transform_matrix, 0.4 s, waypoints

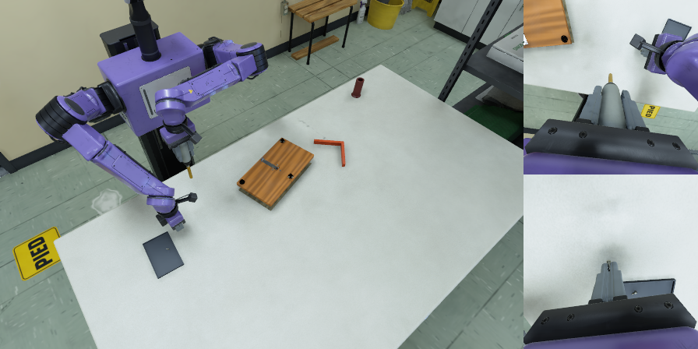R 469 -218 38, 0 7 -100, 100 -1 0, 2. L 396 -98 281, 1 0 -100, -2 -100 0, 32. Base. Camera 1097 -345 1088, -47 38 -79, 63 78 0
right matrix: 0.014 1.000 0.003 0.469 0.997 -0.014 0.074 -0.218 0.074 0.002 -0.997 0.038; gripper: 0.002
left matrix: 1.000 -0.017 0.011 0.396 -0.017 -1.000 0.003 -0.098 0.011 -0.004 -1.000 0.281; gripper: 0.032
base: 0.000 0.000 0.000

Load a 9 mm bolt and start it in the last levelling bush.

right matrix: 0.005 1.000 0.005 0.438 0.853 -0.006 0.522 -0.185 0.522 0.002 -0.853 0.062; gripper: 0.004
left matrix: 1.000 -0.017 0.011 0.396 -0.017 -1.000 0.005 -0.099 0.011 -0.005 -1.000 0.281; gripper: 0.000
